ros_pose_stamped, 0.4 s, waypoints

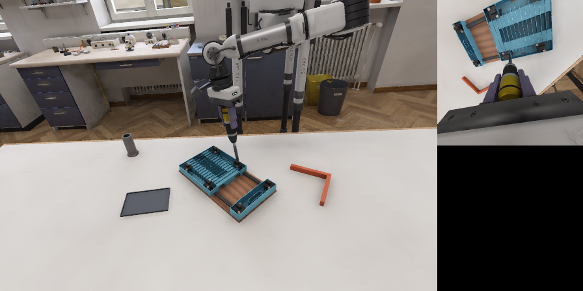R 601 -187 183, 13 13 -98, -74 -64 -19, 34. Base. Camera 1264 -155 573, -81 -9 -58, -5 100 -8
pose: {position: {x: 0.6013, y: -0.1867, z: 0.1831}, orientation: {x: -0.906, y: 0.412, z: -0.034, w: 0.089}}
gripper: {position: 0.0336}
base: {forward: 0.0000, left: 0.0000, turn_left: 0.000}

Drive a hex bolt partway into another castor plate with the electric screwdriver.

pose: {position: {x: 0.6144, y: -0.1700, z: 0.1851}, orientation: {x: -0.910, y: 0.414, z: -0.016, w: 0.023}}
gripper: {position: 0.0238}
base: {forward: 0.0000, left: 0.0004, turn_left: 0.000}
